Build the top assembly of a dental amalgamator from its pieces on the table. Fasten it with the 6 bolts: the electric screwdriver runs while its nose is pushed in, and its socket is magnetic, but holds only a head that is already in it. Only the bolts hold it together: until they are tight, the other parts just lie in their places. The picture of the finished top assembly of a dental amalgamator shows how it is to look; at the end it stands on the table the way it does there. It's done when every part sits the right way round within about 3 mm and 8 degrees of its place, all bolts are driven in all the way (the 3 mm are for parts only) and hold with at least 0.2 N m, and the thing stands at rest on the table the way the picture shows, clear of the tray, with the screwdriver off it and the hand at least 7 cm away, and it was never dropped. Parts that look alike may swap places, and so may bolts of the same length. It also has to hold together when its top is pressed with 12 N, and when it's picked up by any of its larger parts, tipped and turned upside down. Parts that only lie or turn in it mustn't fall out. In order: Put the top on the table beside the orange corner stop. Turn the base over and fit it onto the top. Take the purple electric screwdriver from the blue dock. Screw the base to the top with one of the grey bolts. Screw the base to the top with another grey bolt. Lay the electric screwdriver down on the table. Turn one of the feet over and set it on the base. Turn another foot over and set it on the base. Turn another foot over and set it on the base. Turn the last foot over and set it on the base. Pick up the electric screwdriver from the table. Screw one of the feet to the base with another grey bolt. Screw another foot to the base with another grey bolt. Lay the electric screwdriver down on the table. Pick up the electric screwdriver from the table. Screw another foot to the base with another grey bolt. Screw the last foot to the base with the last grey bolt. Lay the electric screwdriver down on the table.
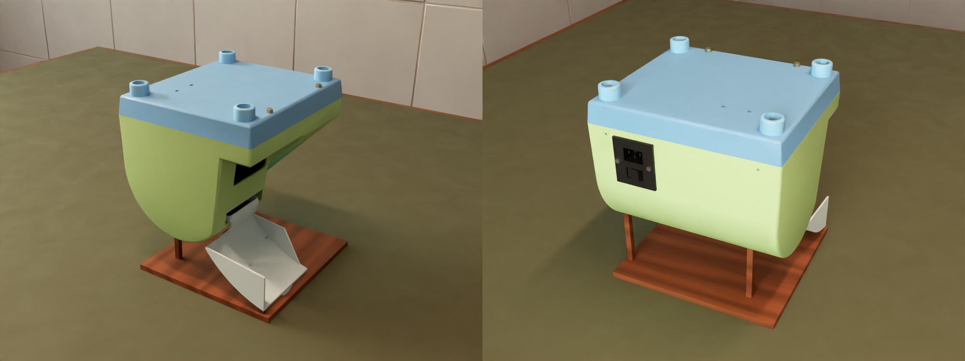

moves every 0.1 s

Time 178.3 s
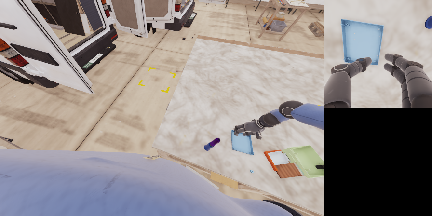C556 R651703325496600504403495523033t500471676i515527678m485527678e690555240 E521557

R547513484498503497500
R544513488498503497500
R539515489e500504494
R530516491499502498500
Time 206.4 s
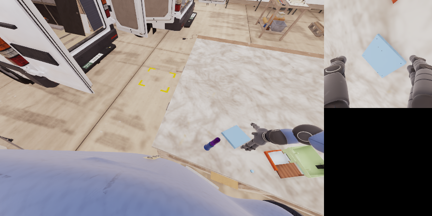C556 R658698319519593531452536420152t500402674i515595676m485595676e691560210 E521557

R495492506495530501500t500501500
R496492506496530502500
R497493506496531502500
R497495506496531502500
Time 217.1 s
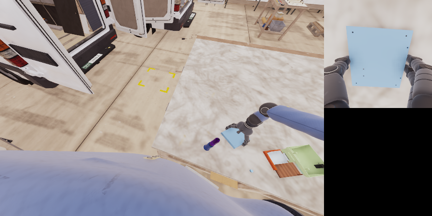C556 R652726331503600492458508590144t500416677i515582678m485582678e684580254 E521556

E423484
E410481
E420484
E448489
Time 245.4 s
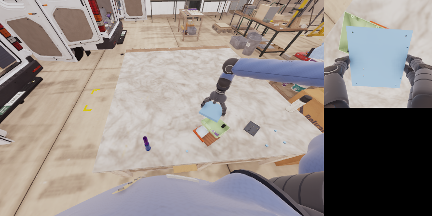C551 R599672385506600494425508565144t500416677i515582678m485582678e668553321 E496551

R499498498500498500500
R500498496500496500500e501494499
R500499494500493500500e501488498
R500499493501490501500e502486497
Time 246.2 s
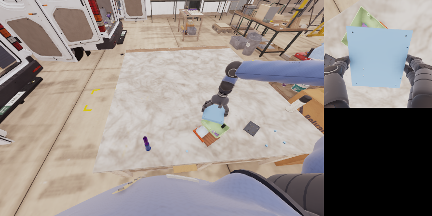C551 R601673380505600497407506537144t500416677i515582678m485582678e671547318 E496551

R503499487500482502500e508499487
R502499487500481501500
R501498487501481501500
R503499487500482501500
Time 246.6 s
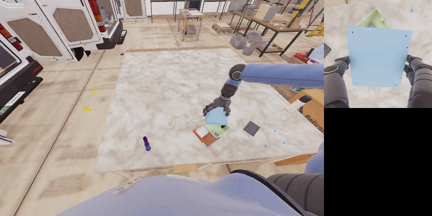C551 R602674375504600498401504510144t500416677i515582678m485582678e674547313 E496551

R504499487500482502500
R504499488500481502500
R503499488500481501500
R502499487500481501500
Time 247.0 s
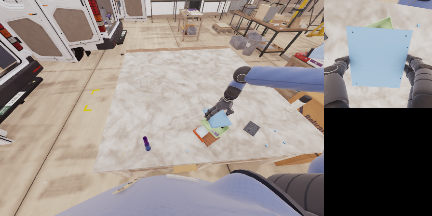C551 R604674370502600499402502481144t500416677i515582678m485582678e677548307 E496551

R502499487500482501500e507500485
R502500488501482501500
R501501490501484501500
R502503491500486501500
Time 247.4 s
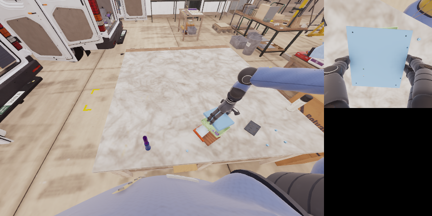C551 R605672366501600501410501457144t500415677i515582678m485582678e680546301 E496551

R502509493499490501500
R501512495500493501500
R499513497
R499512498500499500500
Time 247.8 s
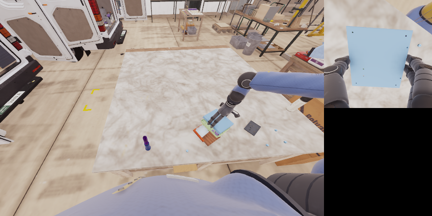C551 R606678364500600500414500449144t500415677i515582678m485582678e681548300 E496551

R499508498
R499504499
hold
R499499498501500500500
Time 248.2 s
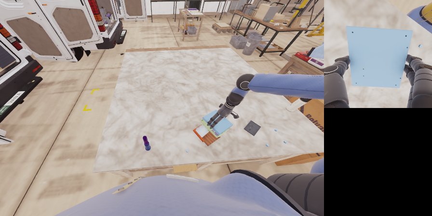C551 R606680364500600500414500449144t500415677i515582678m485582678e680549301 E496551

hold
R499498499
hold
hold
hold
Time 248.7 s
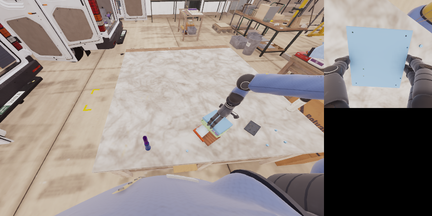C551 R606680364500600500414500449144t500415677i515582678m485582678e681549301 E496551

hold
hold
hold
hold
hold
hold
hold
hold
Rm500472505
hold
hold
hold
Rm500472504
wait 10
R499499499
R498501499
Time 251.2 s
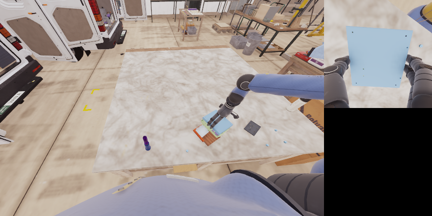C551 R606681364500600500414500449144t500415677i515582678m485582679e681549301 E496551

R498502498
R498503497499499499500
R498504497
R498504498
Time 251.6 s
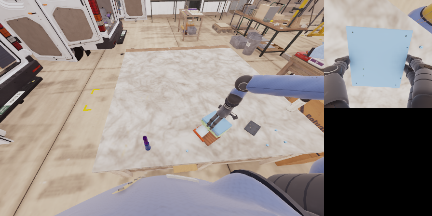C551 R605683364500600499414500448144t500415677i515582678m485582679e680550302 E496551

R499503499
R499503499
R499503499
R499503499
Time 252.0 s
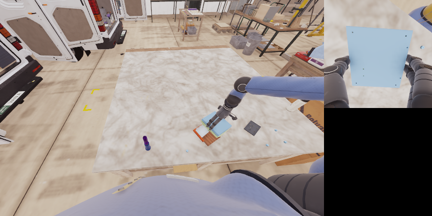C551 R605685364500600499414500448144t500415677i515582678m485582679e679551303 E496551

R499503499
R499503499
R498503499
R498504499
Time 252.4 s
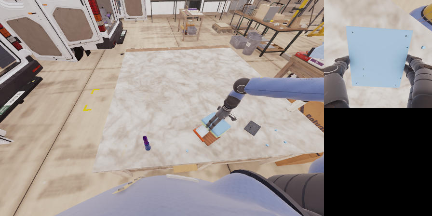C551 R605687364500600499414500448144t500415677i515582678m485582679e679552304 E496551

R499504499
R499503498
R499498499
hold
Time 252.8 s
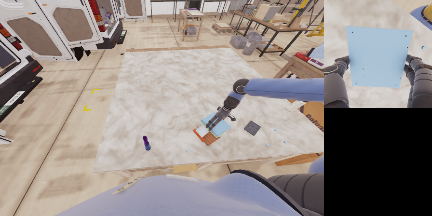C551 R605688364500600500414500448144t500415677i515582678m485582679e679552304 E496551

hold
hold
hold
Rm500473504
hold
hold
hold
hold
hold
hold
hold
Rt500535505
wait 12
R499498498
hold
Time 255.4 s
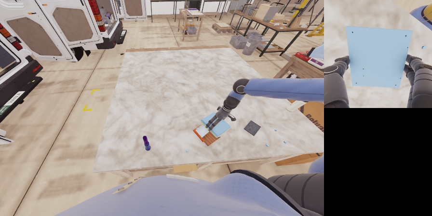C551 R605688363500600499414500448144t500415677i515582678m485582679e679552304 E496551

hold
R500497500
hold
R501498500
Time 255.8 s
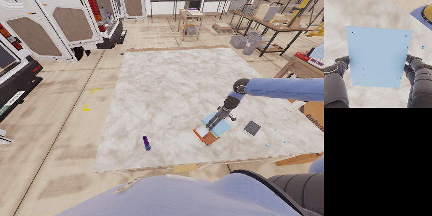C551 R606688364500600500414500448144t500415677i515582678m485582679e679552304 E496551

R501498500
R501498500
hold
R499499499
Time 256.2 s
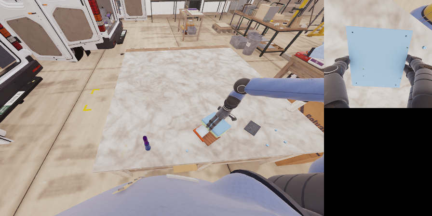C551 R606688364500600499414500449144t500415677i515582678m485582679e679552303 E496551

R499500499
R500500499
hold
hold
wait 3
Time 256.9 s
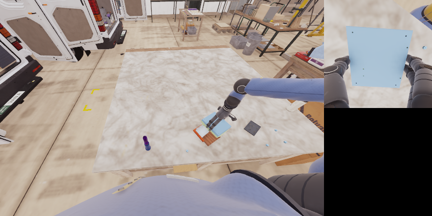C551 R606688364500600499414500448146t500414677i515583678m485583678e679552303 E496551

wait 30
Rt500532505i500472504m500474504
Rt500516504i500487503m500488503
Rt500499500i500501500m500501500
Rt500498500i500502500m500502500
Rt500498500i500502500m500502500
Rt500497500i500503500m500503500
R499499499t500493499i500508499m500508499
Rt500491497i500510497m500509497
Ri500507498m500507498
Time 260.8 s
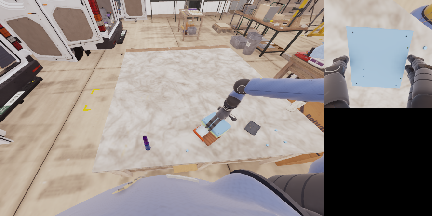C551 R606688364500600499414500448152t500406676i515592677m485592677e679552303 E496551

Rt500497498
hold
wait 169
R499497499
R499495499
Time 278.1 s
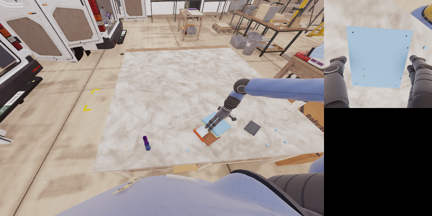C551 R606688364500600500414500448152t500403674i515595676m485596676e679552303 E496551

R499490499
R498485499
R498481499
R499481499
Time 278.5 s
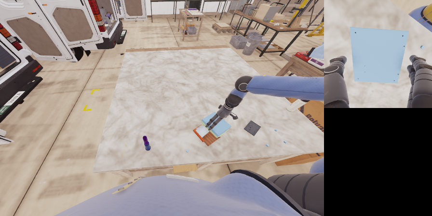C551 R606683364500600500414500448152t500403674i515595676m485595676e680551301 E496551

R500484499
R499488499
R499493499
hold
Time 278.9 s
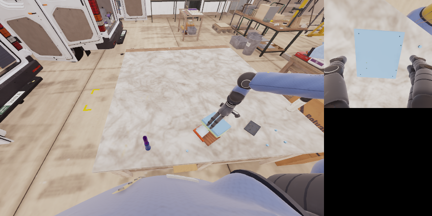C551 R607678364500600500414500448152t500403674i515595676m485595676e681550300 E496551

hold
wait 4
Rt500501500i500499500m500499500
Rt500502501i500498501m500498501
Rt500504502i500496502m500496502
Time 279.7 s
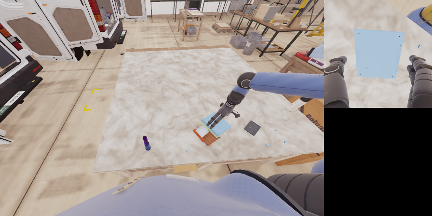C551 R606678364500600500414500448152t500404674i515594676m485594676e681550300 E496551

Rt500504502i500496502m500496502
Rt500503502
hold
hold
hold
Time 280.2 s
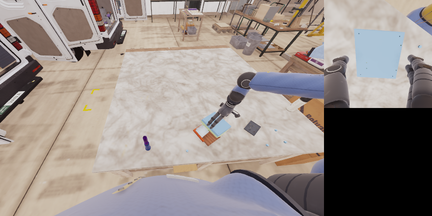C551 R606678364500600500414500448152t500408677i515591678m485591678e681550300 E496551

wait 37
R498497499500501501500t500507500i500492500m500493500
R496495498498502502500t500512500i500487500m500487500
R493492497496505503500t500511500i500488500m500488500
R488489496493509505500t500509500i500488500m500489500
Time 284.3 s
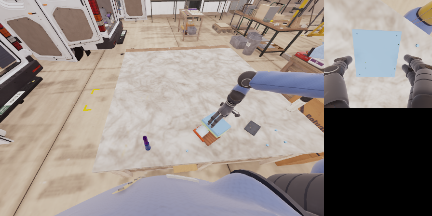C551 R605677364497600497413496452137t500419677i515579678m485579678e681549300 E496551

R482487495490512507500t500507500i500488500m500488500e497496506
R475485493488516510500t500506500i500488500m500489500
R469483490486518511500t500506499i500488500m500489500
R464484487484520512500t500507499i500488500m500488500
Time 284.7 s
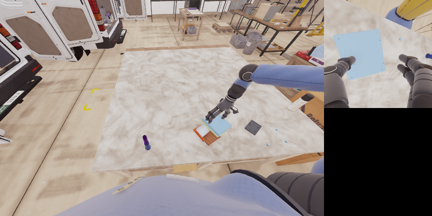C551 R595668361482597483406478474115t500427677i515564678m485566678e680546302 E496551

R460489485483520513500t500508500i500488500m500488500e498504505
R457493485484520514500t500508500i500488500m500488500
R453496483484520514500t500509500i500489500m500488500
R452500482484520513500t500509500i500495500m500495500
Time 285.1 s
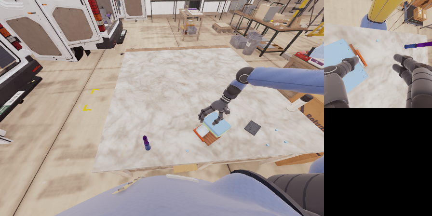C551 R576667354458586470409459510091t500437677i515550678m485551678e679551304 E496551

R452501483485519513500t500510500i500496500m500495500e502515496
R451503482486519513500t500510500m500497500
R450504482486519513500t500510500
R450506482486519512500t500504500i500494500m500494500
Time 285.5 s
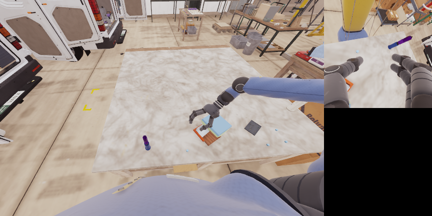C551 R555667347436570467424450542075t500449677i515546678m485546678e679557303 E496551

R450508482487518512500t500513498i500487498m500487498e501523494
R450511483488518512500t500502500i500501500m500501500
R450513483487519512500i500504500m500504500
R451515482487519512500i500507501e497531496
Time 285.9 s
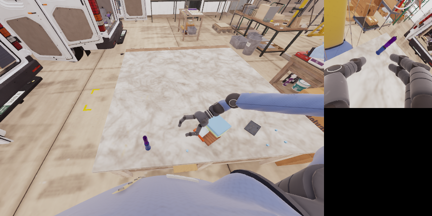C551 R533672341419552474446452569065t500455676i515543678m485543678e678569304 E496551

R453515483488519512500
R453517483488519512500
R455519483487519512500
R458519484487519511500e489542498
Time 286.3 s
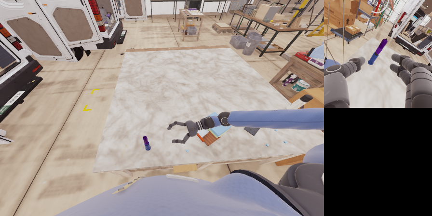C551 R513680335407534487474461588070t500453677i515546678m485545678e674585304 E496551

R461520485488519511500
R464522486488518511500
R467525486487518511500
R470525487488519510500
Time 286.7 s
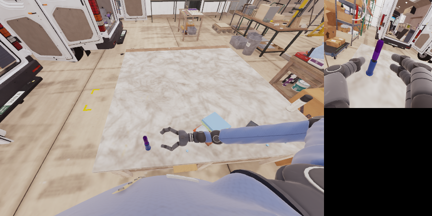C551 R498689330402519506502477597070t500453677i515546678m485545678e668605303 E496551

R472524487488518510500e480552486
R474523490489516509500
R476520494491514507500
R477516497493511505500
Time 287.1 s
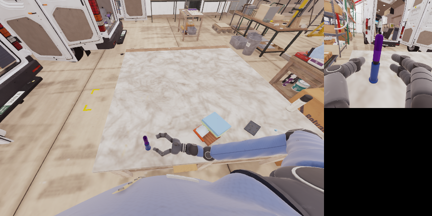C551 R487698327404509525524494597070t500453677i515546678m485545678e658625299 E496551

R479511500495508504500
R482507502
R485503502e489511503
R489501501500501500500
